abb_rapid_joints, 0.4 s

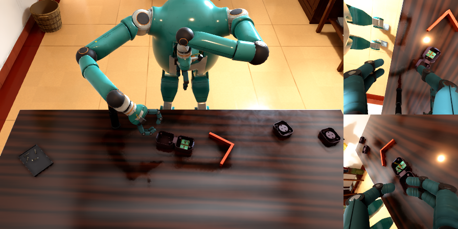R joints 78 68 -53 91 -62 62 -96, 551 -147 912, 5 69 -72, 60 -60 -53, 20, tips 0 -19 129, 12 18 131, -12 18 131. L joints 117 35 -63 107 -76 100 111, 363 -33 1020, -1 1 -100, 98 19 -1, 71, tips 0 45 146, 12 -44 147, -12 -44 147. Torso joints 424. Base. Camera 1320 -84 1935, -64 0 -77, -1 100 1
T_ROB_R: MoveAbsJ [77.9,68.3,-53.3,90.8,-61.8,62.0,-95.9], vmax, fine, tool0;
T_ROB_R: g_MoveTo 20.3;
T_ROB_R: Set_thumb [0.0,-19.4,129.5];
T_ROB_R: Set_index [11.5,17.9,130.8];
T_ROB_R: Set_middle [-11.5,18.0,130.7];
T_ROB_L: MoveAbsJ [117.2,34.9,-62.6,107.3,-75.7,100.4,111.0], vmax, fine, tool0;
T_ROB_L: g_MoveTo 71.1;
T_ROB_L: Set_thumb [0.0,44.6,145.6];
T_ROB_L: Set_index [11.5,-43.6,146.6];
T_ROB_L: Set_middle [-11.5,-43.6,146.7];
Set_torso [424.5];
Set_base [0.0,0.0,0.0];

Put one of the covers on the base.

T_ROB_R: MoveAbsJ [77.9,68.2,-53.3,90.7,-61.8,62.0,-96.0], vmax, fine, tool0;
T_ROB_R: g_MoveTo 20.4;
T_ROB_R: Set_thumb [0.0,-19.8,129.2];
T_ROB_R: Set_index [11.5,17.6,131.0];
T_ROB_R: Set_middle [-11.5,18.5,130.8];
T_ROB_L: MoveAbsJ [117.2,34.8,-62.6,107.2,-75.7,100.4,110.9], vmax, fine, tool0;
T_ROB_L: g_MoveTo 71.3;
T_ROB_L: Set_thumb [0.0,44.6,145.5];
T_ROB_L: Set_index [11.5,-44.0,146.6];
T_ROB_L: Set_middle [-11.5,-43.6,146.6];
Set_base [-10.8,57.5,0.0];
